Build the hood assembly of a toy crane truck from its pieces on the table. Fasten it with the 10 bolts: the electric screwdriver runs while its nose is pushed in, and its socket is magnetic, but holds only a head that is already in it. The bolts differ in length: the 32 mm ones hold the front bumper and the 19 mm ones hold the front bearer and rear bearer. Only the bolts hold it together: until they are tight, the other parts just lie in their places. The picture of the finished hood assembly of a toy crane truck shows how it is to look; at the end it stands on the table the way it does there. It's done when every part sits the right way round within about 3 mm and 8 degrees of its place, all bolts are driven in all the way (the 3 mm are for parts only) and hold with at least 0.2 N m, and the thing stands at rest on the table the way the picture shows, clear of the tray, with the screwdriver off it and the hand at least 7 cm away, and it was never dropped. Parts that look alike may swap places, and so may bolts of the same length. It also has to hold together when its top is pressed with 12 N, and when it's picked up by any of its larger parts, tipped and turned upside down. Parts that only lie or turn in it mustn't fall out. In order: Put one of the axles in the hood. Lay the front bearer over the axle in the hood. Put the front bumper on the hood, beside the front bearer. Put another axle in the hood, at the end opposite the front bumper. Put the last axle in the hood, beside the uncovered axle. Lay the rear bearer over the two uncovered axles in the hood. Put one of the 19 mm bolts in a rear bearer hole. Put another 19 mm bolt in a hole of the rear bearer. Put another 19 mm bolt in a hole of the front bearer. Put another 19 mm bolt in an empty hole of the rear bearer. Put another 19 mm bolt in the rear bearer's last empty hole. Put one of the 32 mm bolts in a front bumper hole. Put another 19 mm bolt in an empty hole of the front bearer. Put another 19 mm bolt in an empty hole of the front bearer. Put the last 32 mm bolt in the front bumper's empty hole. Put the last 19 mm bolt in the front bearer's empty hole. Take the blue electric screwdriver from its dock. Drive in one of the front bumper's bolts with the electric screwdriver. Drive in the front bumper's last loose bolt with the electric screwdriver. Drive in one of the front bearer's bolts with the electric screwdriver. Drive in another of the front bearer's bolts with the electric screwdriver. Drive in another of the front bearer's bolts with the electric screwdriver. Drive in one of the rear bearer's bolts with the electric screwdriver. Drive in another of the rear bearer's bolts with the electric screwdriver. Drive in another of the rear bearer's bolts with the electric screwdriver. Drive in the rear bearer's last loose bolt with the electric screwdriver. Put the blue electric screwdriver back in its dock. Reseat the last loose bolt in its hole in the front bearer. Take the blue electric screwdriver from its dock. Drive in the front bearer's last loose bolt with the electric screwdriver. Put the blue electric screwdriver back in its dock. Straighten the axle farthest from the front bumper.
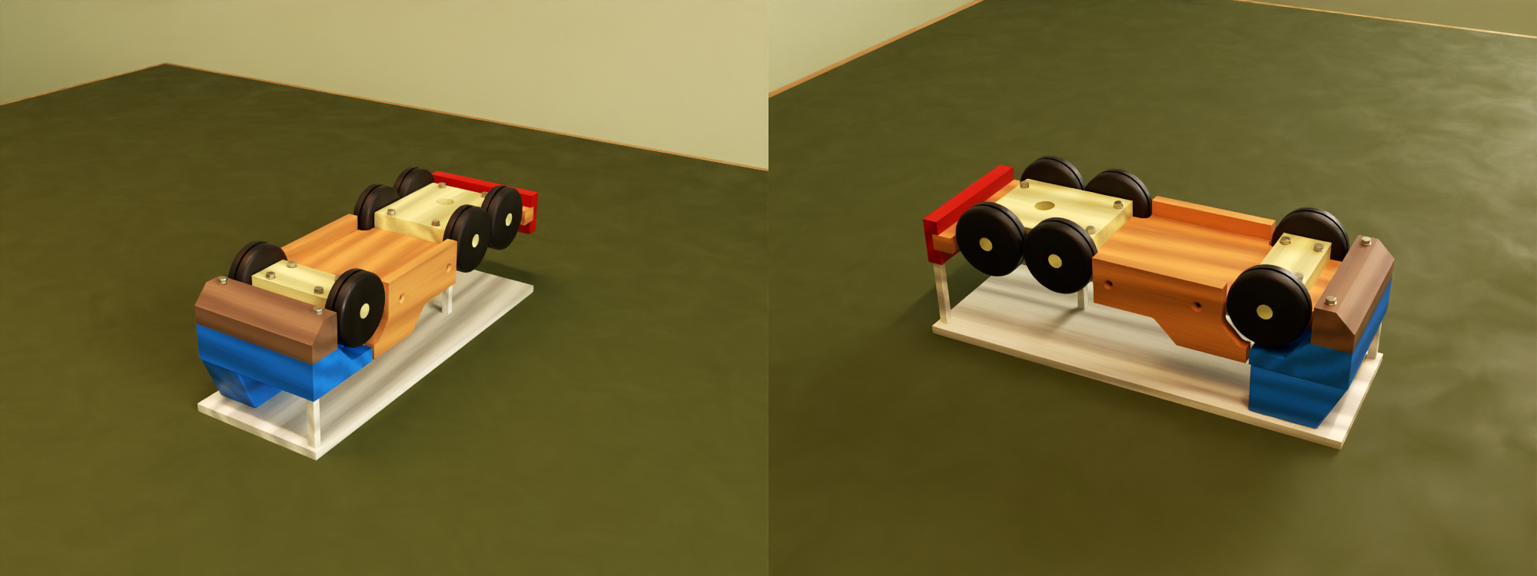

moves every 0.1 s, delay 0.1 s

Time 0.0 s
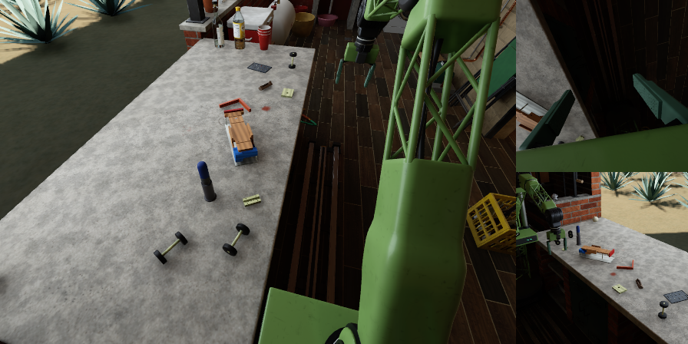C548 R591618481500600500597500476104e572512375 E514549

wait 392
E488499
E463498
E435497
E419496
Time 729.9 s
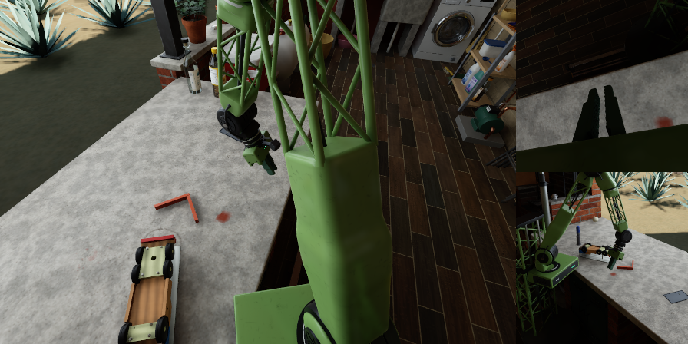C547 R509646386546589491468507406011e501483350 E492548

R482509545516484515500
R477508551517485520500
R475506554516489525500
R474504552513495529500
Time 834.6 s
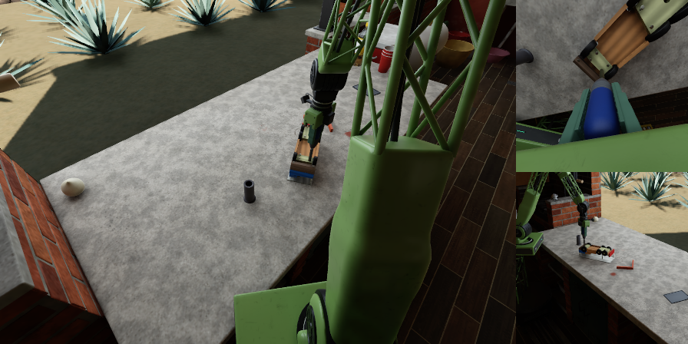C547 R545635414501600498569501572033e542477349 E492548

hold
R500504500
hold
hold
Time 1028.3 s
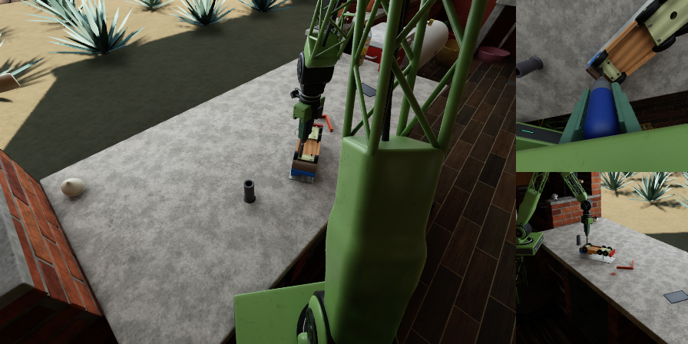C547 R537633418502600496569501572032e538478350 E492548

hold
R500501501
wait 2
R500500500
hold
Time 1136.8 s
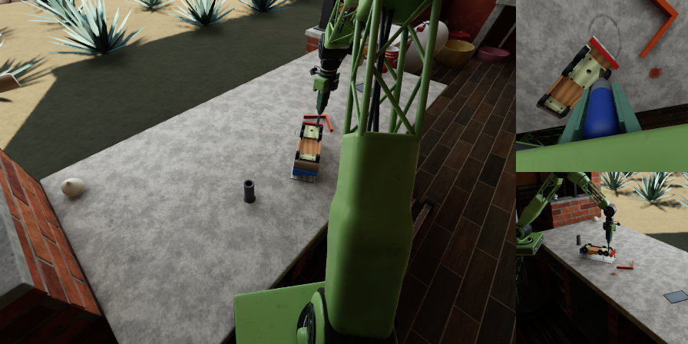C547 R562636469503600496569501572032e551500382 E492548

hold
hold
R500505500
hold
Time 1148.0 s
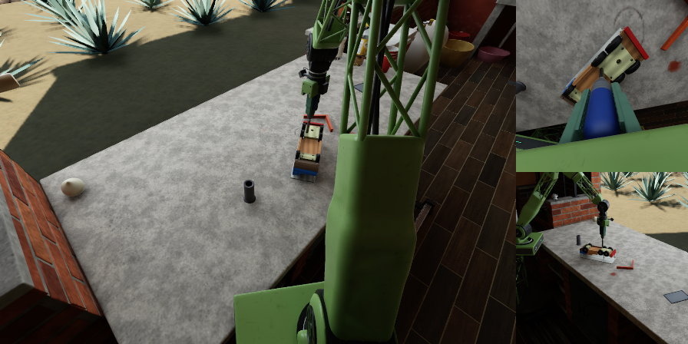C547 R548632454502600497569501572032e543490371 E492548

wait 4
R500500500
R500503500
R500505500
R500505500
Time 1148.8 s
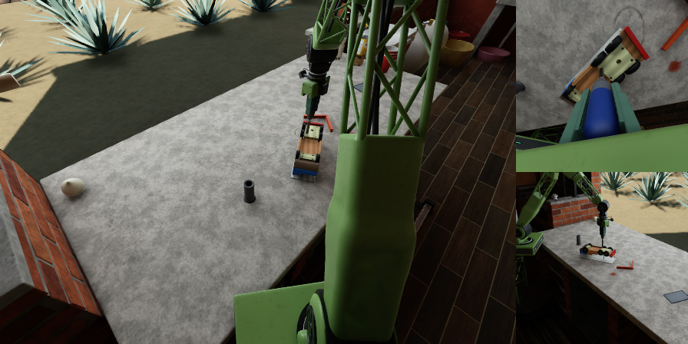C547 R548633454503600496569501572032e543491371 E492548

R500504500
R500505500
hold
hold
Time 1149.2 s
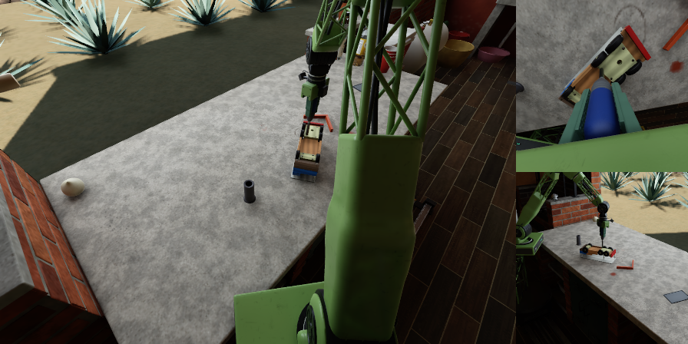C547 R548634454503600497569501572032e543492372 E492548

R500503501
hold
hold
hold
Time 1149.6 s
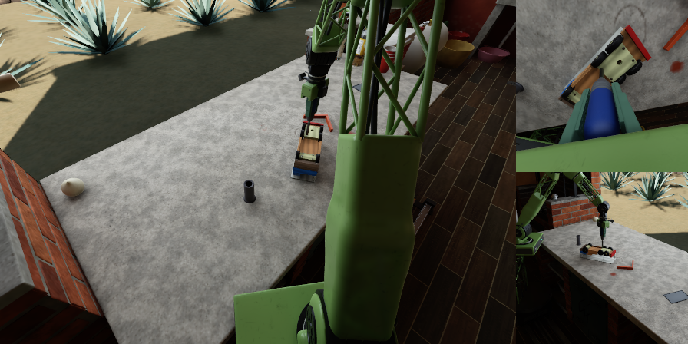C547 R548634454503600496569501572032e543492372 E492548

R500503500
hold
hold
R500503500
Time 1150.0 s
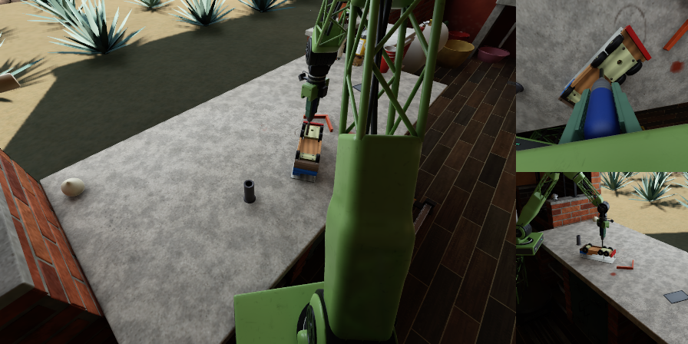C547 R548635454503600496569501572032e543492372 E492548

hold
R500503501
R500503501
R500504501
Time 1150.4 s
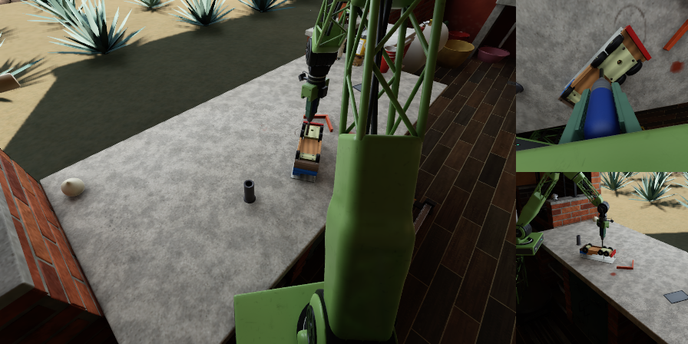C547 R548635454503600496569501572032e543492373 E492548

hold
hold
hold
R500504500
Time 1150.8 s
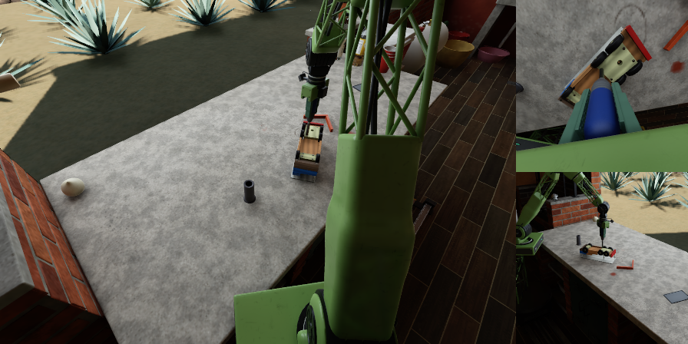C547 R548635454503600496569501572032e544492373 E492548

hold
hold
hold
hold
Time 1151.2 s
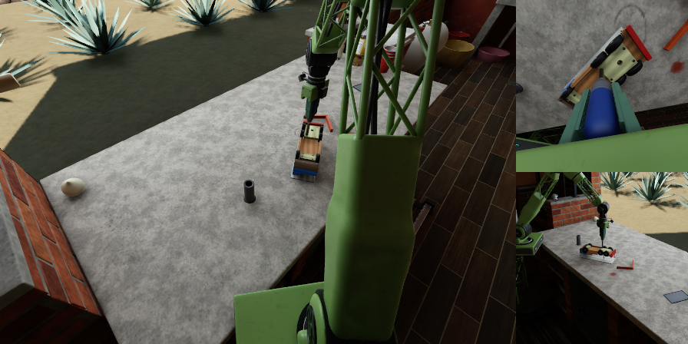C547 R548635454503600496569501572032e544492373 E492548

hold
R500504501
hold
hold
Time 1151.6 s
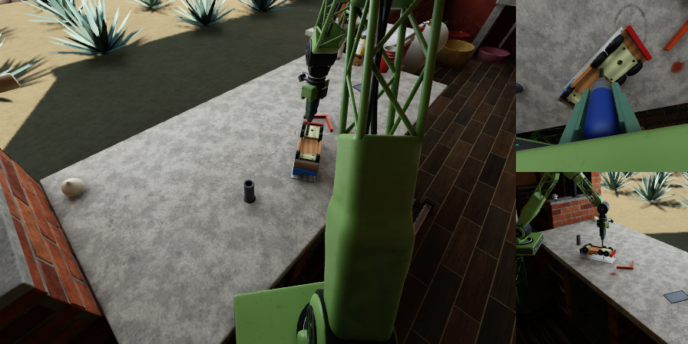C547 R548635454503600496569501572032e544492373 E492548

hold
hold
hold
hold
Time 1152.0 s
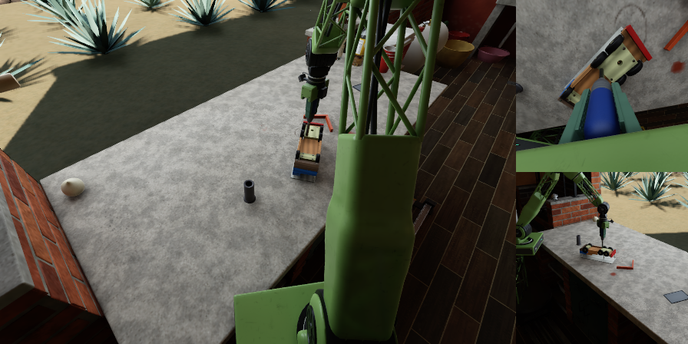C547 R548635454503600496569501572032e544492373 E492548

hold
R500504500
hold
hold
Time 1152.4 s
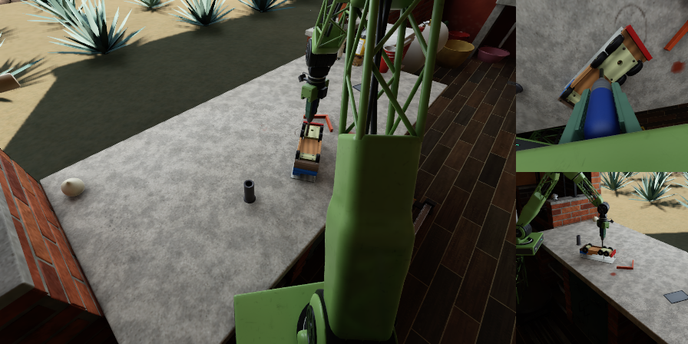C547 R548636454503600497569501572032e544492373 E492548

hold
hold
hold
hold
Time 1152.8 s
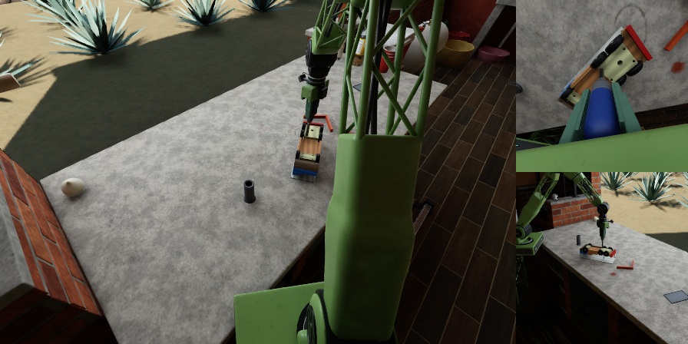C547 R548636454503600497569501572032e544492373 E492548

hold
R500504501
hold
R500503501
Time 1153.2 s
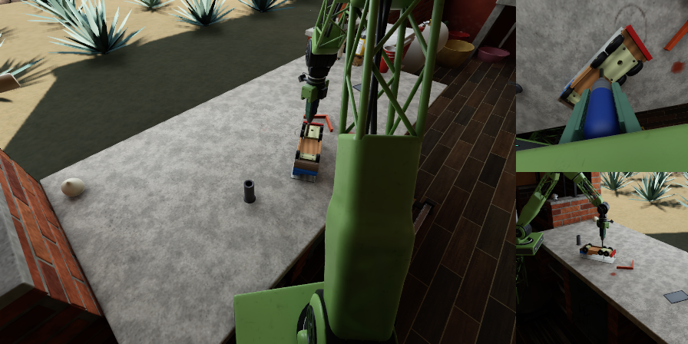C547 R548636454503600496569501572032e544492373 E492548

hold
hold
hold
R499504501
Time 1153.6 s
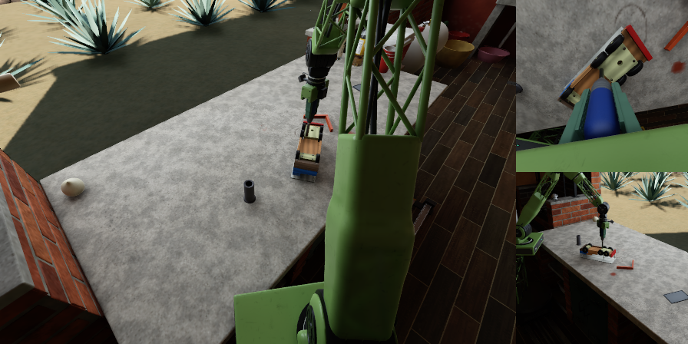C547 R548636454503600496569501572032e544492373 E492548

hold
R500503501
hold
hold
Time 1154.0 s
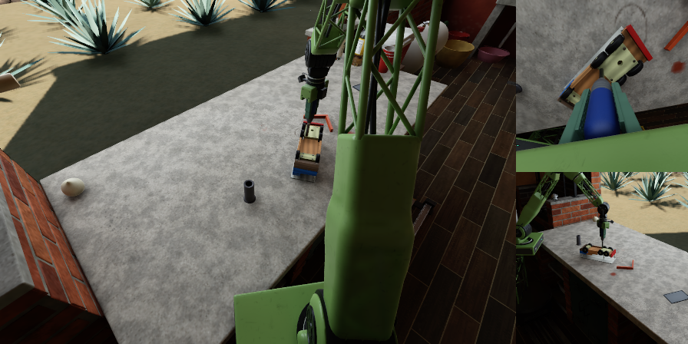C547 R548636454503600496569501573032e543492373 E492548

hold
R500504501
hold
hold
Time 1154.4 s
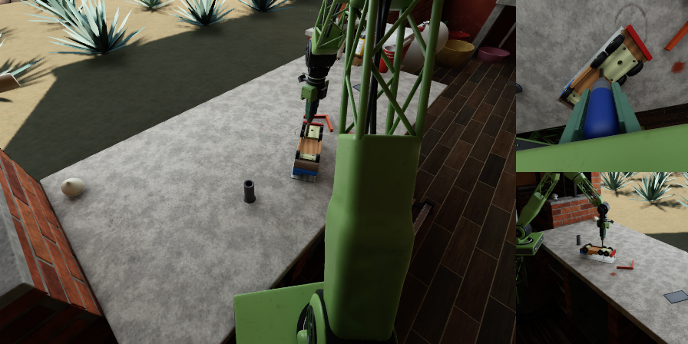C547 R548636454503600496569501572032e543493374 E492548

hold
hold
hold
hold
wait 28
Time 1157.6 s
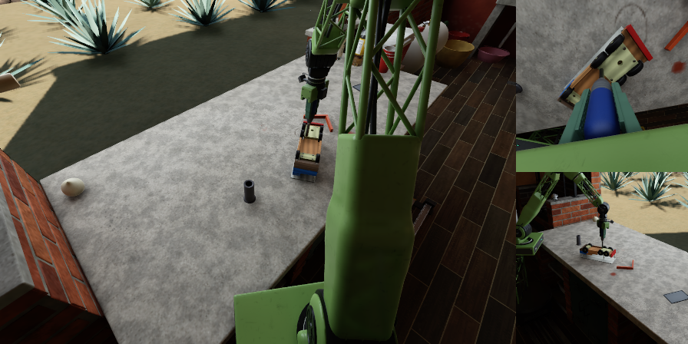C547 R548636454503600496569501572032e543493374 E492548

hold
R499504500
R498504499502500499500
R497503498504500497500
R496503497505500496500
R495502496506500495500
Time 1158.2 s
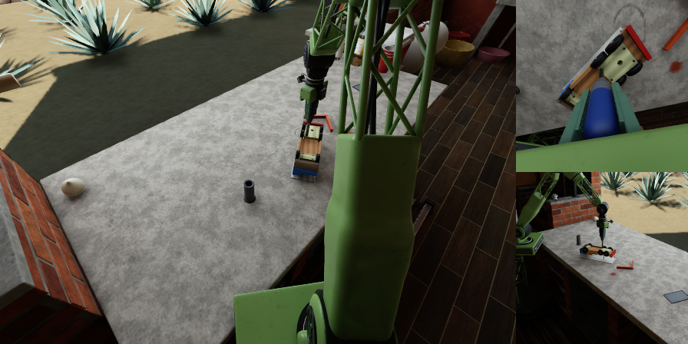C547 R547636453508600501569494572032e541491371 E492548

R495502496507500494500
R495502496507500494500
R495502496507500494500
R495502495507500494500
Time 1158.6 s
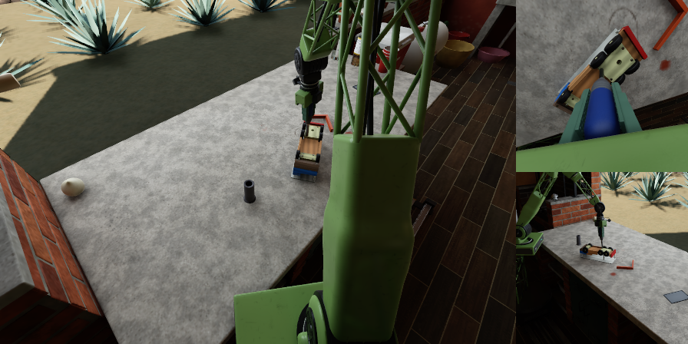C547 R545636451518598511568479571032e536488367 E492548

R495503495507500494500
R494502495507500495500
R494499496504500497500
R495494496502500499500
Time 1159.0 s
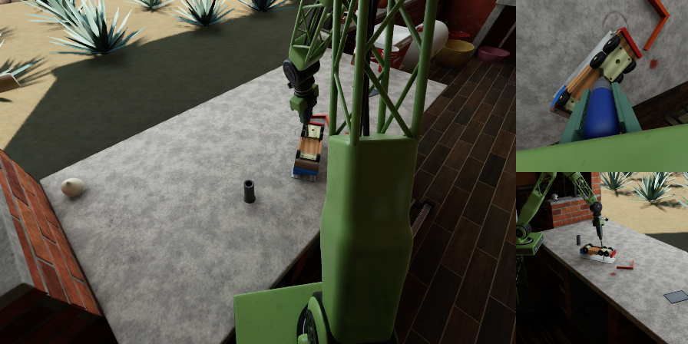C547 R543636449527594521565466568032e532486364 E492548

R496489497
R496485496
R497489497
hold
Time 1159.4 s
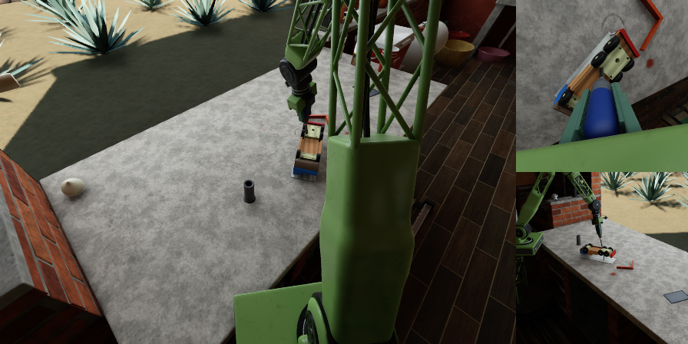C547 R541631447527594521565466568032e532483359 E492548

hold
hold
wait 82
R499496499
R498492498501500501500
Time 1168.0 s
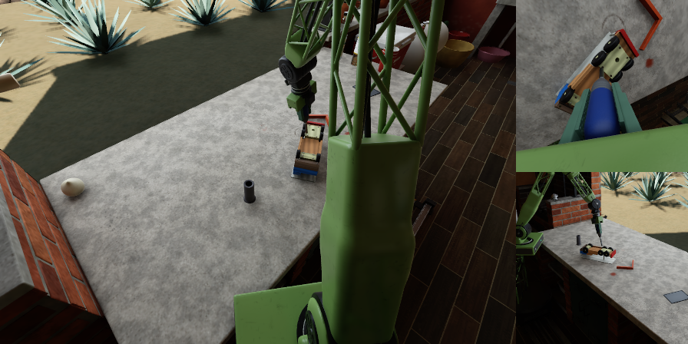C547 R541631447527594521566466568032e531483359 E492548

R493486493502502502500
R487483485502504503500
R477483475501506504500
R470484467500508506500
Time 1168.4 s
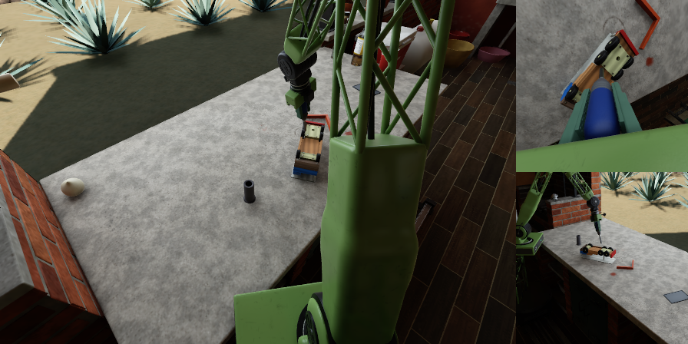C547 R535625441524595523571467563032e530478350 E492548

R465486462499510507500
R464490459498510508500
R463493458497510508500
R462494458497510508500
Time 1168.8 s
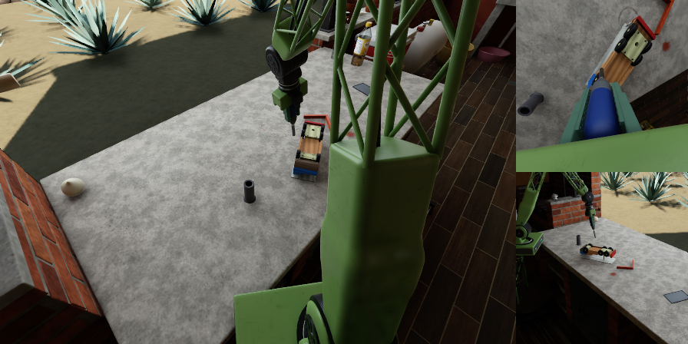C547 R520620423516597518582477552032e526472336 E492548

R462495457496510508500
R462497457495510508500
R463500458494509507500
R463502458494509507500
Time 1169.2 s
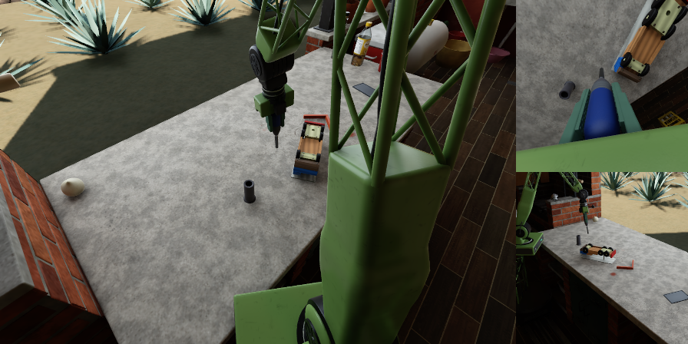C547 R506619407509599511590487541032e522469326 E492548

R464504459494509506500
R466507461493508505500
R472510470493506504500
R481513478494504502500
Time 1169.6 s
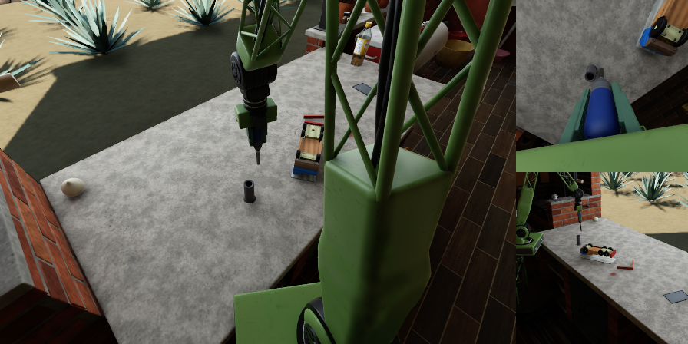C547 R490622388502600500596498530032e518468322 E492548

R489516487496502501500
R494517495497501501500
R498513498
R500508499
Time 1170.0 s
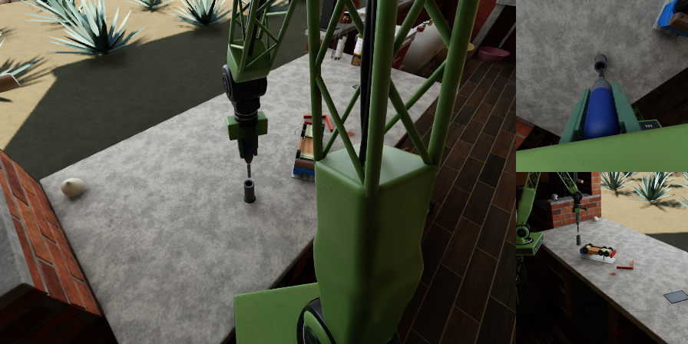C547 R487629385501600496596501527032e514470327 E492548

R500504499
R500501500
hold
hold
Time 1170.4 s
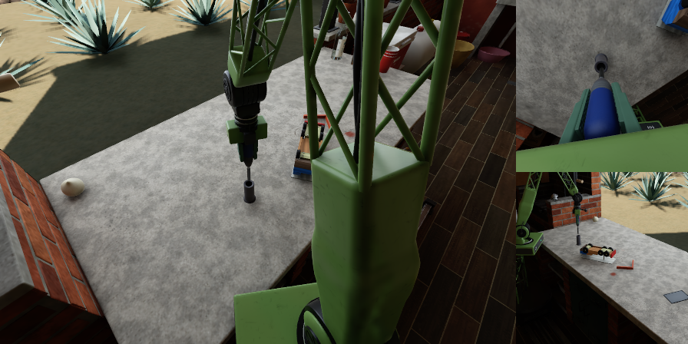C547 R487630385501600496596501527032e513471328 E492548

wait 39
R500502500
R500507500
R499511500
R498513500
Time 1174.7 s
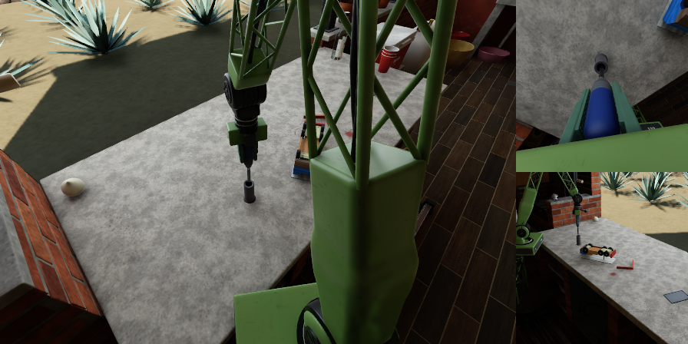C547 R486633385501600496596501527032e512472331 E492548

R499515500
R499517500
R500520499
R500524500
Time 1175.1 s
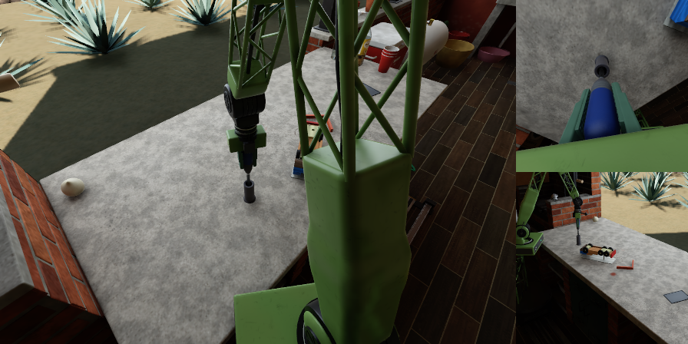C547 R486642385501600496596501527032e509475338 E492548

R500527501
R500527500
R500524499
R500520500
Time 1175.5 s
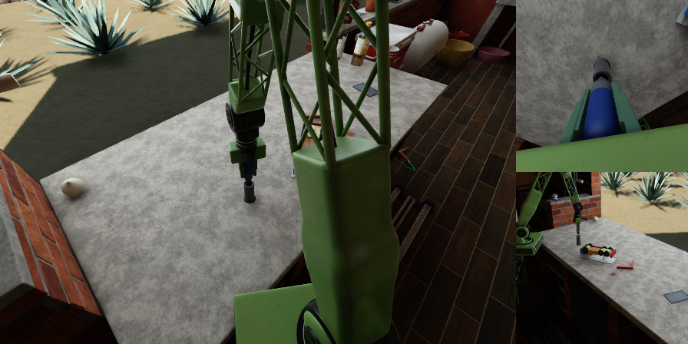C547 R486654385501600496596501527032e504482349 E492548

R500513500
R500508500
R500504501501500500500
hold
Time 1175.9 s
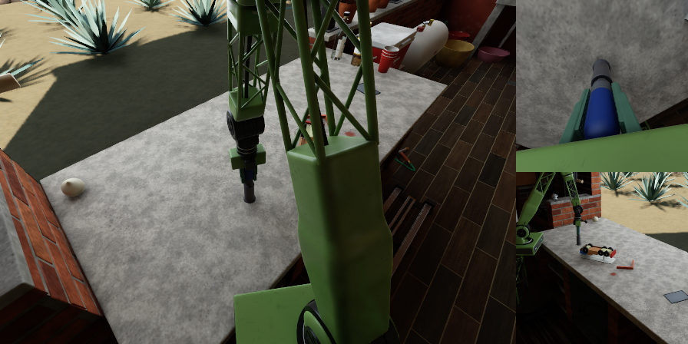C547 R486657384501600495596500527032e502484353 E492548

hold
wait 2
R499502502501500500515
R499503502501500500514
hold
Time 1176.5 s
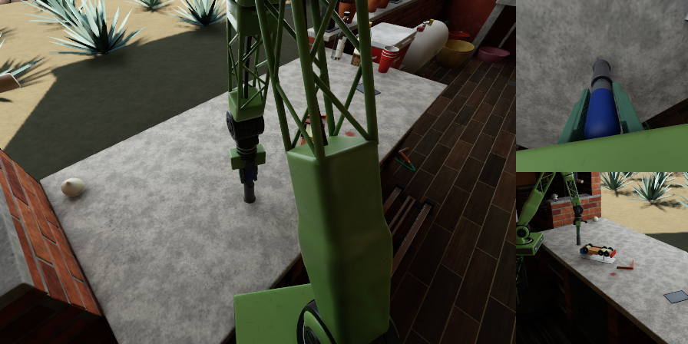C547 R486657385501600496596500527047e501485353 E492548

hold
hold
R500497500
R500492500
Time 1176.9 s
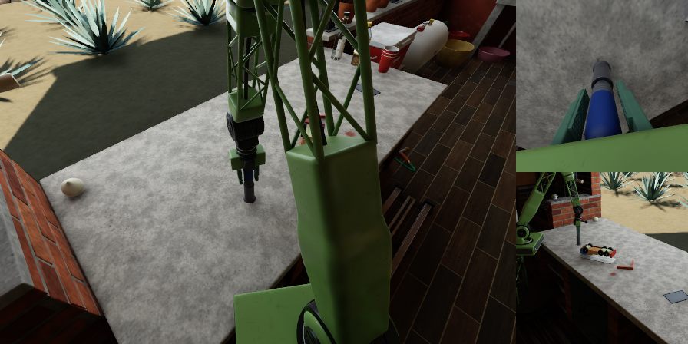C547 R486657385501600496596500527046e501484353 E492548

R500483500
R500473500
R500465500
R500460500
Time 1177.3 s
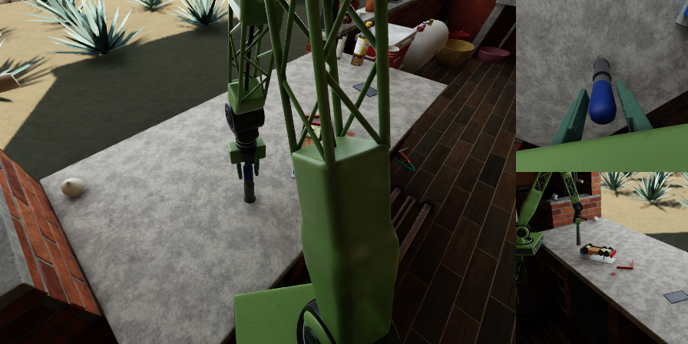C547 R486644385501600496596500527046e506478343 E492548

R500461500
R501464499
R500473500
R500482500
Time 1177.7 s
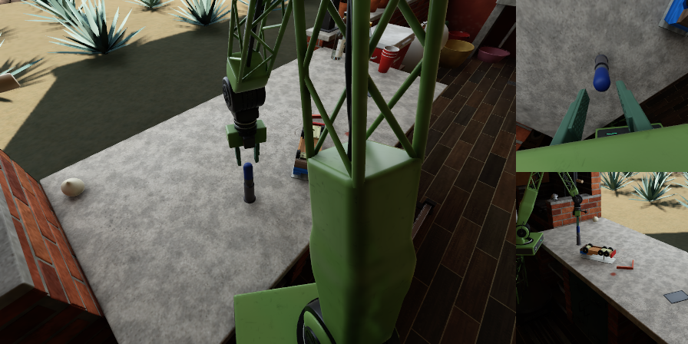C547 R486630385501600496596500527046e513471329 E492548

R499491501
hold
R500500500
hold
hold
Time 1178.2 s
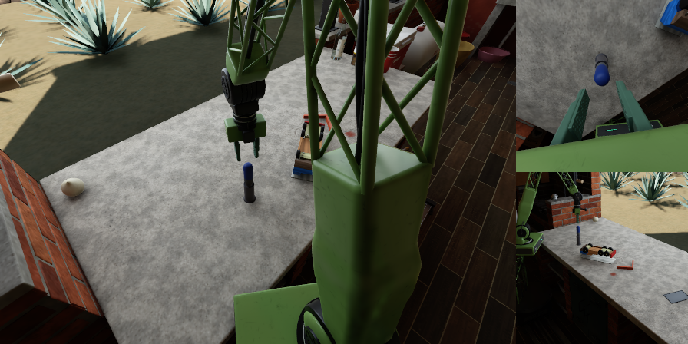C547 R486628385501600496596500527046e514470327 E492548

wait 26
R502500501500502500500
R504501503500505500467
R508503506501510499500
R513505508501516498500
R519505511502522498500
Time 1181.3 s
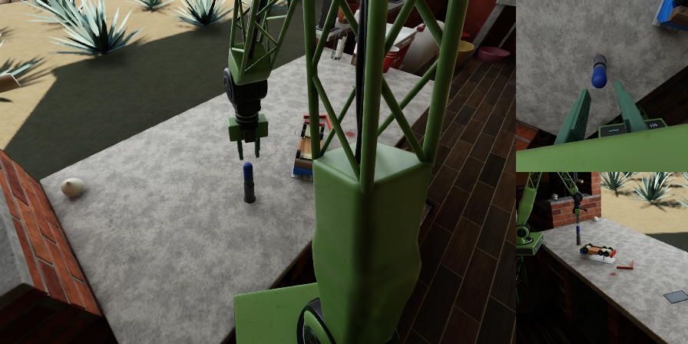C547 R489629387502600497599499516026e515471329 E492548

R524505515503527498500
R526504517504530497500
R526504518505531497500
R526504518505532498500
